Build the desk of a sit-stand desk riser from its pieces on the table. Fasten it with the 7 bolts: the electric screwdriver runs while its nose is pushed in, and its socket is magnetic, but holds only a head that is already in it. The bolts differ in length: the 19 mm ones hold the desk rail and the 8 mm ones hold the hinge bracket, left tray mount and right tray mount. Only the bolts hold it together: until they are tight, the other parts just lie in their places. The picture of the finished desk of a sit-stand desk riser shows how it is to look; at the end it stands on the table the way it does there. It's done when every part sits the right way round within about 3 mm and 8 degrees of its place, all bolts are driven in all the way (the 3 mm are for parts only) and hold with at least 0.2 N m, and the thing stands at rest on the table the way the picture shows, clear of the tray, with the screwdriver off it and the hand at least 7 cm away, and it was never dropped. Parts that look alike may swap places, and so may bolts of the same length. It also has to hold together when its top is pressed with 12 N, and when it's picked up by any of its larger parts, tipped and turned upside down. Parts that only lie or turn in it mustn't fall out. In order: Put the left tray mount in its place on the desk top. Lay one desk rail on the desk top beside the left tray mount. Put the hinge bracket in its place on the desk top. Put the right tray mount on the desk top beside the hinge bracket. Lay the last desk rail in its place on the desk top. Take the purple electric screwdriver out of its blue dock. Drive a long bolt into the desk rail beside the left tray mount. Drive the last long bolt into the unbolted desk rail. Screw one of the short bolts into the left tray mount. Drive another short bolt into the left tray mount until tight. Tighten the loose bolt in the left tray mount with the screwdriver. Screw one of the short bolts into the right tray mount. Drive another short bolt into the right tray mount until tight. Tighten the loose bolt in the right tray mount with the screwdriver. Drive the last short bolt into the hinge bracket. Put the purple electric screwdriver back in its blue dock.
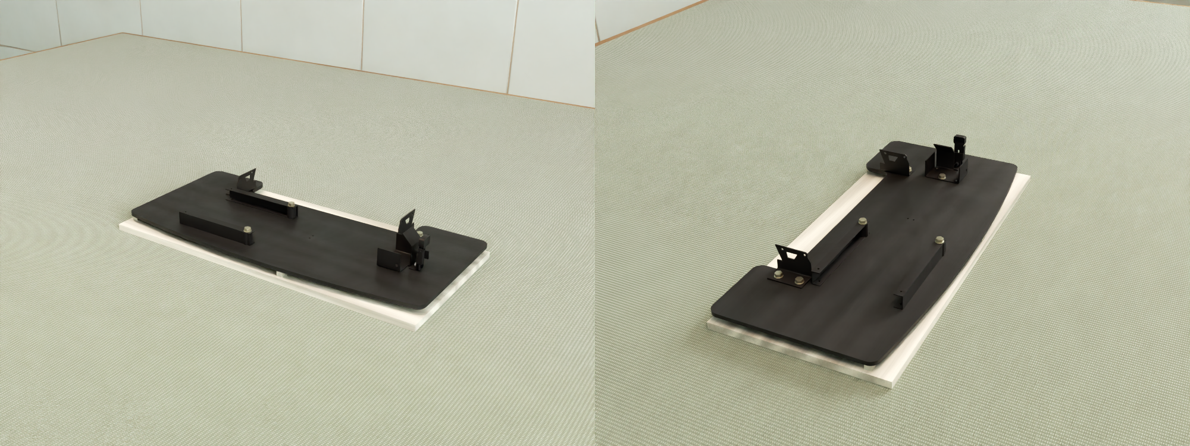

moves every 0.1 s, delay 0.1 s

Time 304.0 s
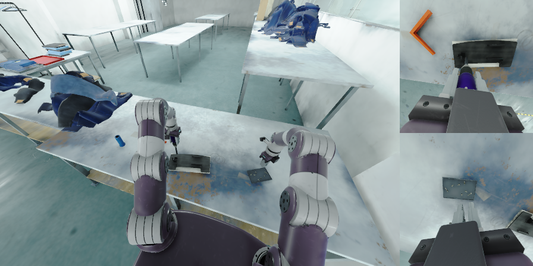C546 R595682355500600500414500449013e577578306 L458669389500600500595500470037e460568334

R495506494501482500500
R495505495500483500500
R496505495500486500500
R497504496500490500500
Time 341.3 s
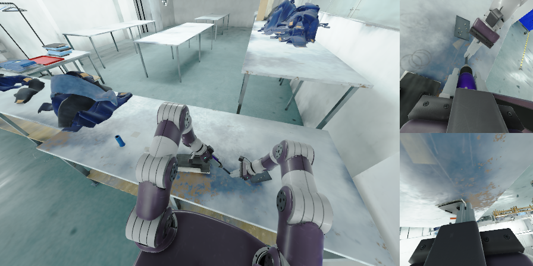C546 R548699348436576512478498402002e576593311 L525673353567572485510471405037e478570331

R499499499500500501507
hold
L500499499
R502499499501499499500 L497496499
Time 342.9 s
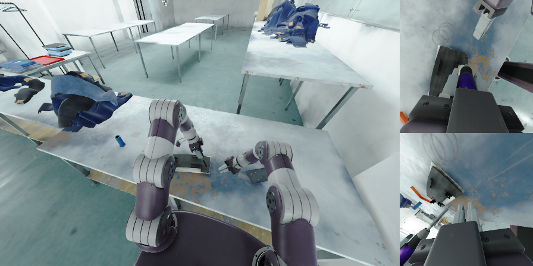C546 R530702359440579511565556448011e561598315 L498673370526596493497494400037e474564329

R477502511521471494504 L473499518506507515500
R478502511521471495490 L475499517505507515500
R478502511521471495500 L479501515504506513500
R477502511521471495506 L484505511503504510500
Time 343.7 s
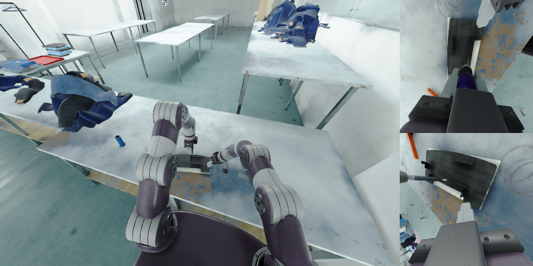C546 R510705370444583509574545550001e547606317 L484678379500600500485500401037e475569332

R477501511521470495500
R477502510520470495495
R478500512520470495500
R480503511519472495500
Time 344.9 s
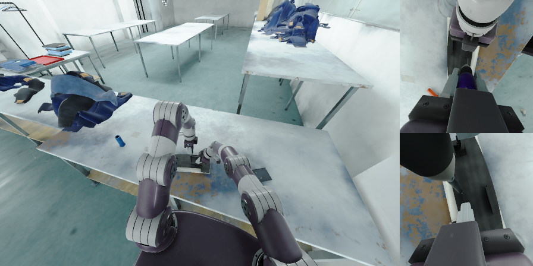C546 R494711379448585509518500598000e536622317 L484677379501600500485500401037e475568332

hold
hold
hold
hold
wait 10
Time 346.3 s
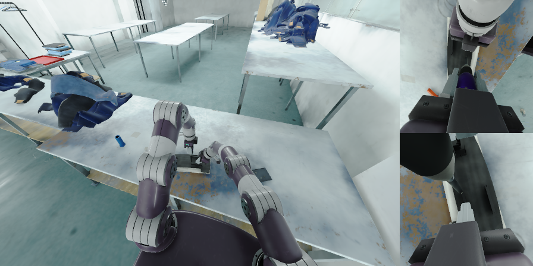C546 R494711379448585509518500598000e537622317 L484677379501600500485500401037e475568332

hold
hold
hold
hold
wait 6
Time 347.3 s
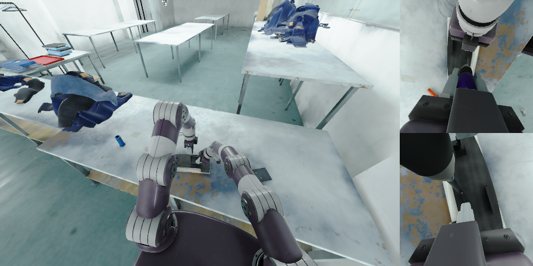C546 R494711379448585509518500598000e537622317 L484677379501600500485500401037e475568332

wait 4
L500500499
L499504500
L499506500
L500504499
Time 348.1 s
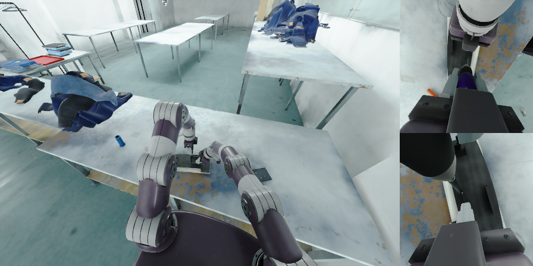C546 R494711379448585509518500598000e536622317 L484679379501600500485500401037e475570333

L501501499
L501501499
hold
hold
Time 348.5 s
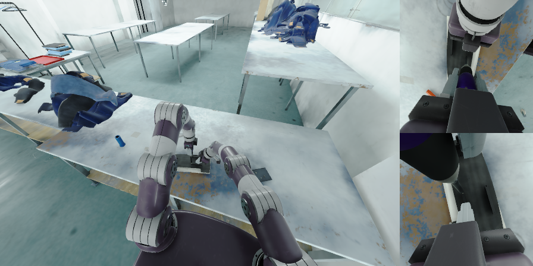C546 R494711379448585509518500598000e537622317 L484681379501600500485500401037e475571334

hold
L501498498
hold
hold
L500500499
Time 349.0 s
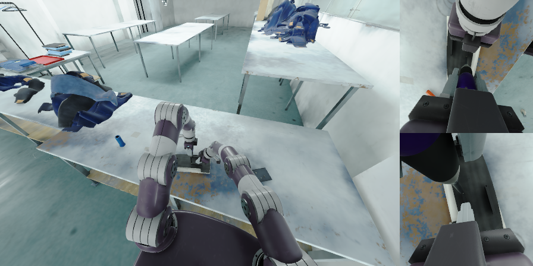C546 R494711379448585509518500598000e537622317 L484681379501600500485500401037e475571334

L500503498
L500505498
L501504498
L501502499
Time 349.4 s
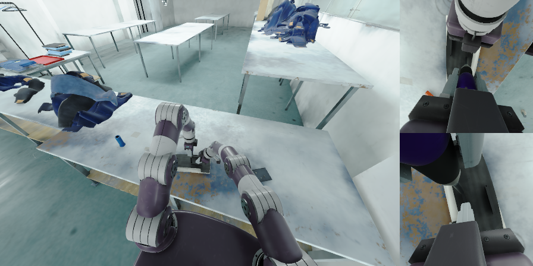C546 R494711379448585509518500598000e537622317 L484683379501600500485500401037e475572335

hold
hold
R501499499
hold
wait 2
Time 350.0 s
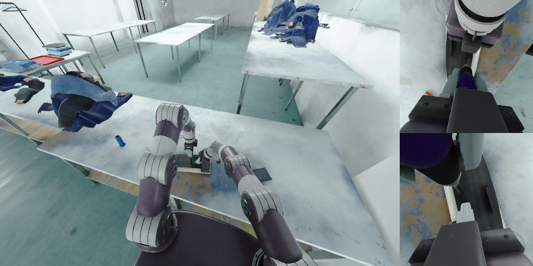C546 R494711379448585509518500598000e537622317 L484683379500600500485500401037e475572335

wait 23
L501501499
L501502499
L500503499
L500503499
hold
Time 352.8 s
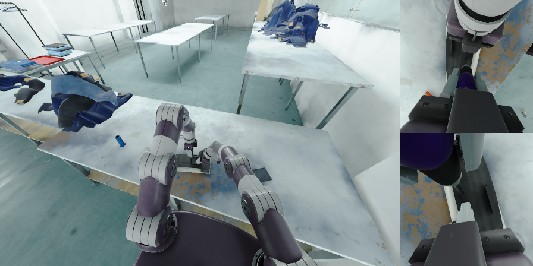C546 R494711379448585509518500598000e537622318 L484684380501600500485500401037e475573335

L501502499
hold
hold
hold
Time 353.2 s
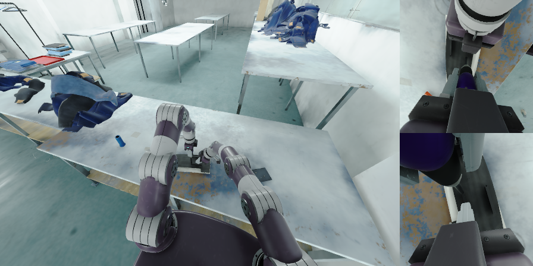C546 R494711379448585509518500598000e537623318 L484684380500600500485500401037e476573336

R500500499
R501503499 L500502499
R501505499
R501506499
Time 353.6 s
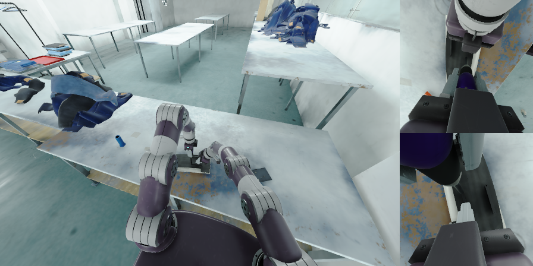C546 R494713379448585509518500598000e537624318 L484684380501600500485500401037e475573336

R500505499 L501502499
R500504499
R501503499
R501502499
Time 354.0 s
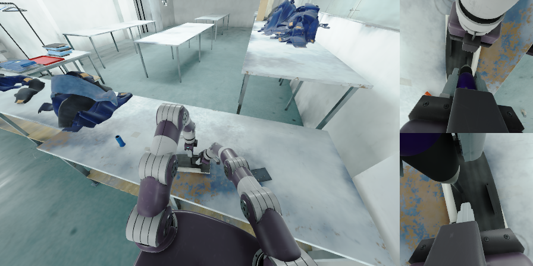C546 R494715379448585509518500598000e537627318 L484684380500600500485500401037e476573336

L501502498
L501503499
hold
hold
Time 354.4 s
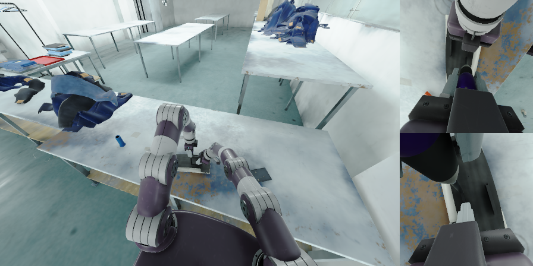C546 R494715379448585509518500598000e537627318 L484684380500600500485500401037e476574336

hold
R500502498
hold
L500502499
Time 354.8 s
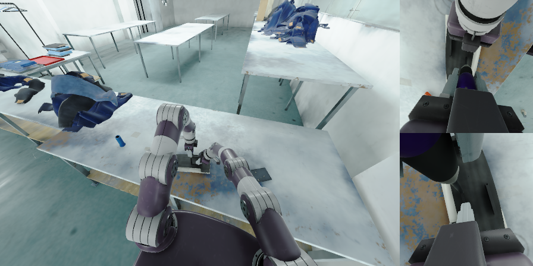C546 R494715380448585509518500598000e537627318 L484685380500600500485500401037e476574336

hold
hold
L501502499
hold
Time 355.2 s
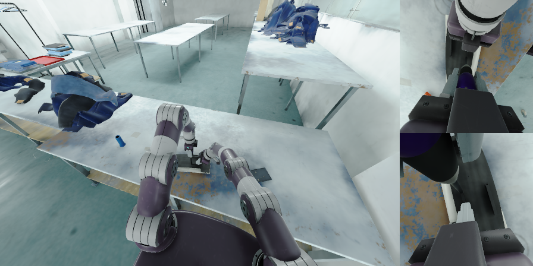C546 R494715380448585509518500598000e537627318 L484685380500600500485500401037e476574336

hold
hold
L500503499
hold
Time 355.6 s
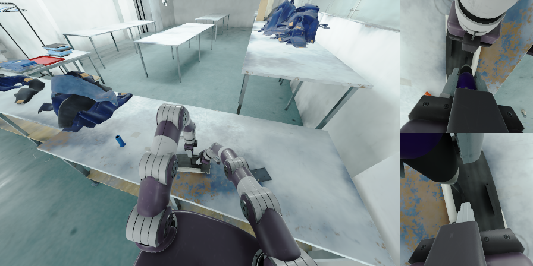C546 R494715380448585509518500598000e537627318 L484685380500600500485500401037e476574336

hold
hold
L501502499
hold
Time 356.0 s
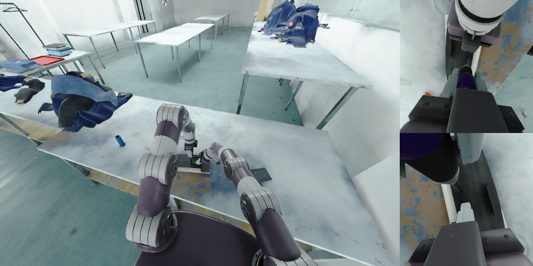C546 R494715380448585509518500598000e537627318 L484685380500600500485500401037e476574336

hold
hold
hold
hold
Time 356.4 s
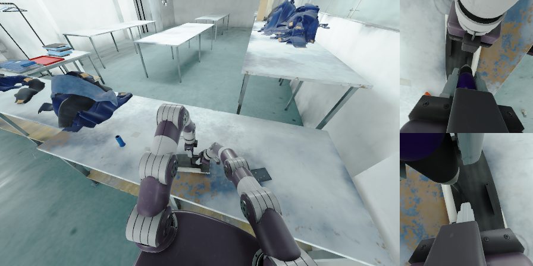C546 R494715380448585509518500598000e537627318 L484685380500600500485500401037e476574336

L501503499
hold
hold
hold
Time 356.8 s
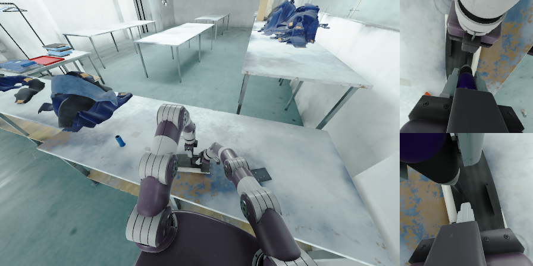C546 R494715380448585509518500598000e537627318 L484685380500600500485500401037e476574336

hold
hold
hold
hold
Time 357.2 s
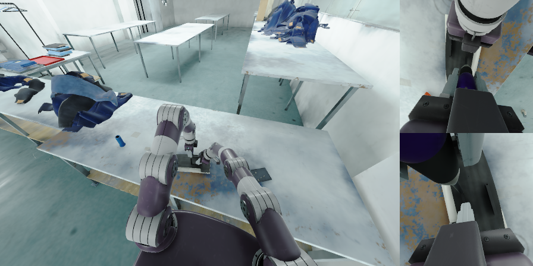C546 R494715380448585509518500598000e537627318 L484685380500600500485500401037e476574336

hold
hold
hold
hold
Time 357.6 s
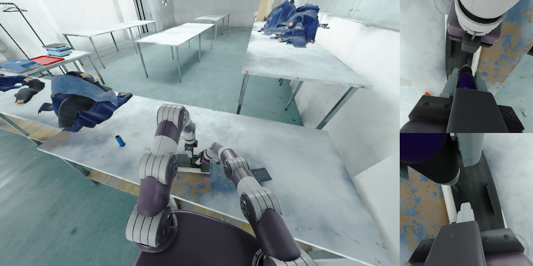C546 R494715380448585509518500598000e537627318 L484685380500600500485500401037e476574336

hold
hold
hold
hold
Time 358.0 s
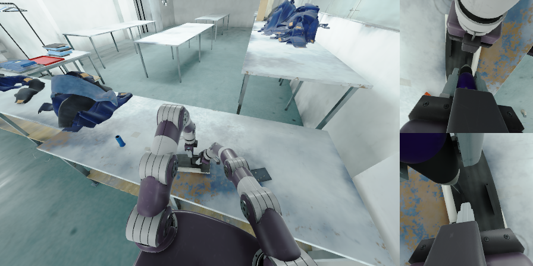C546 R494715380448585509518500598000e537627318 L484685380500600500486500401037e476574336

hold
hold
hold
hold
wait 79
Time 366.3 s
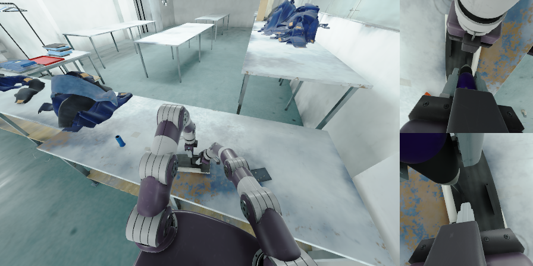C546 R494715380448585509518500598000e537627318 L484685380500600500485500401037e476574336

L500500499
L500497499
L500494499
L501491499
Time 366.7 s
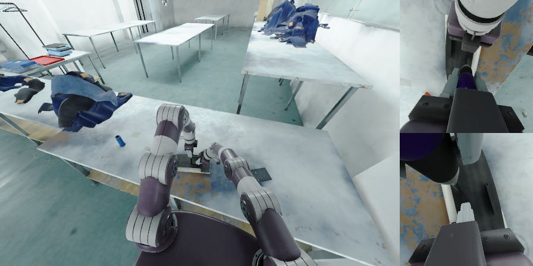C546 R494715379448585509518500598000e537627318 L484685379500600500485500401037e476573336

R501502498 L501484499
L501480499
R503495497 L500479499
R507487497 L500480500
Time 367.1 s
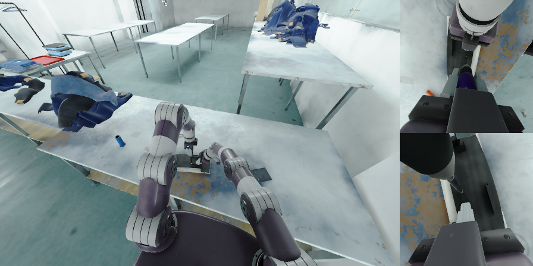C546 R494715379448585509518500598000e537626317 L484679379501600500485500401037e475569333

R514482496498505499500 L500487499
R524485493495511498514
R537491491491519496506 L501498498
R547497489487526495507
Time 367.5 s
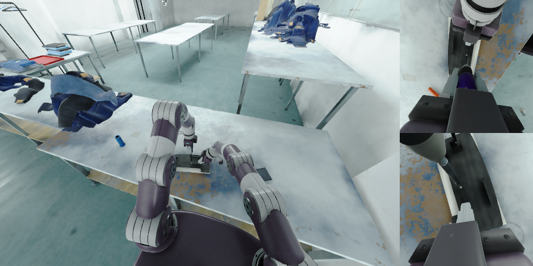C546 R502709377451587511529504596013e541613318 L484675379501600500485500401037e475567331

R553499488486530494500 L501498499
R556500488486532493500
R557500487487534493500
R557500487488534493504
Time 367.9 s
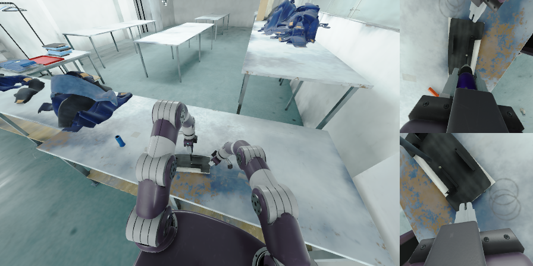C546 R524709373464592512567517572004e549604317 L484675379501600500485500401037e475567331

R558500488490535494500
R558501489491535494503
R558500488492536494500
R557499488494536494500
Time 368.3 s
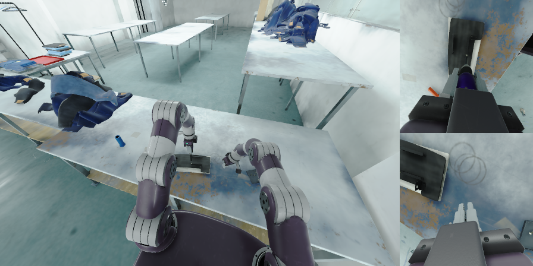C546 R548709368478597514595518527008e559599316 L484675379501600500485500401037e475567331

R557499488496536494500
R557499487496536494503
R557499487497536494500
R555500489499535494500
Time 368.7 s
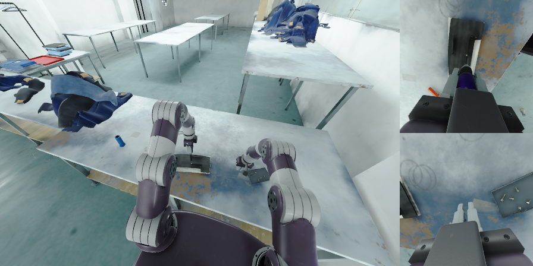C546 R572709363493599515596511474011e569595314 L484675379501600500485500401037e474567331

R546502491503529492500
R534505493507521489500
R520506497508512489500
R507507500507505492500
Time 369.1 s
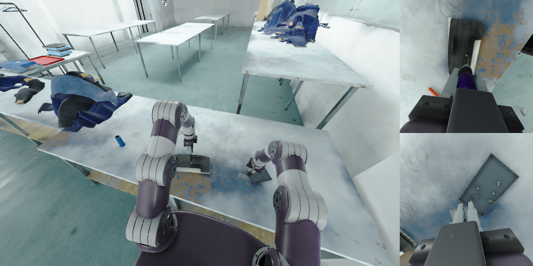C546 R589711360511597521581504441011e572596312 L484675379500600500485500401037e474567331

R502506502506502493500
R501507501505501493500e491515492
R501510500504500495500 Le500502502
R501514500503500497500
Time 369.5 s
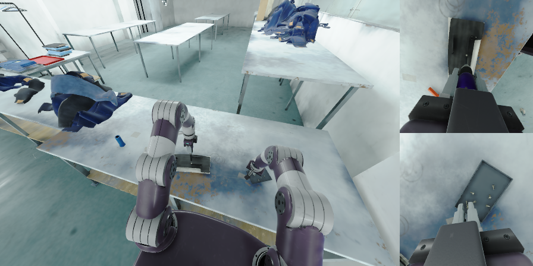C546 R590713361520594527579501439011e570599310 L484674379501600500485500401037e474567331

R501510500
R500505499501500499500
hold
hold
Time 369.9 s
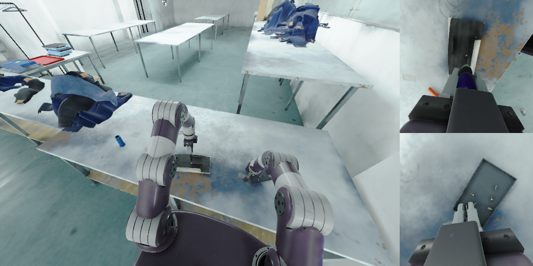C546 R590718361523593530579500439011e569605308 L484675379500600500485500401037e474567331

hold
hold
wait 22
R499502498500499500500
R499504498500498500500
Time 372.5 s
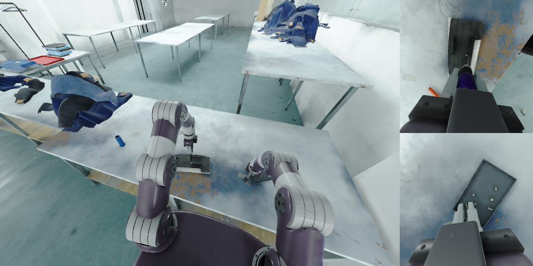C546 R590718361523593530580500439011e569605308 L484675379501600500485500401037e474567331

R500506498
R500505499
R500503498
hold
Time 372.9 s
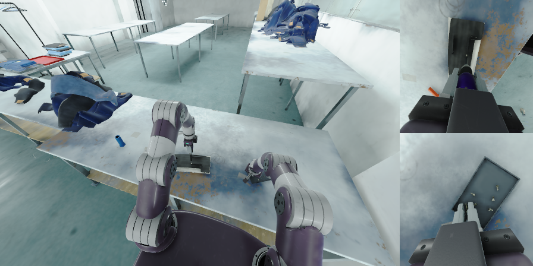C546 R590721361522593530580500441011e569608308 L484675379500600500485500401037e474567331

R500499499
hold
R500499499500499500489
hold
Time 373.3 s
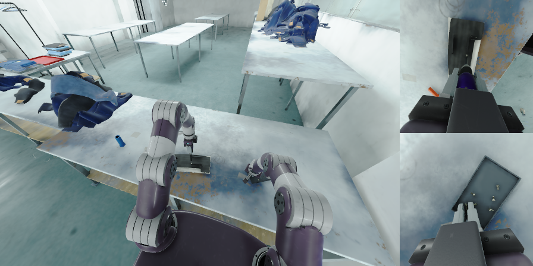C546 R590721361522593530581500441011e569608308 L484675379501600500485500401037e474567331

hold
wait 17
R500498498500501500500
R500494497500503500500
R500492496500507500500
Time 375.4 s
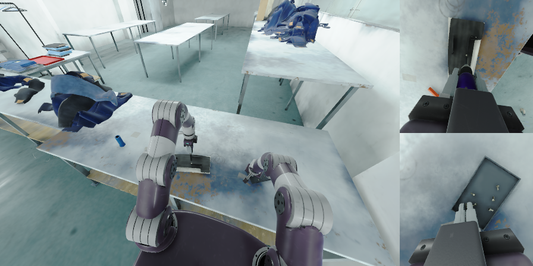C546 R590720361522593530580500440006e569607308 L484675379500600500485500401037e474567331

R500493495499511501500
R500496494499515501500
R501498493499517501500
R501499492499517501500
